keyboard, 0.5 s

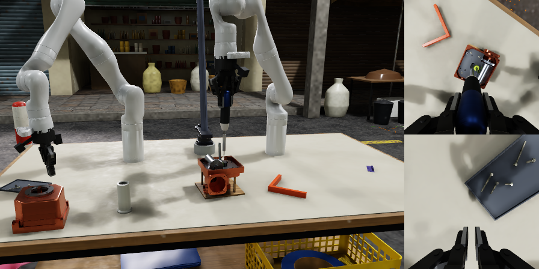R -534 436 1180, 9 100 1, -62 4 79, 10. L 80 192 1193, 2 100 -1, -76 1 -65, 32. Camera 513, 0 25 97, 100 0 0

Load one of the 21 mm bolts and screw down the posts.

R> a52 f23 s2 e20 j4 L> x32
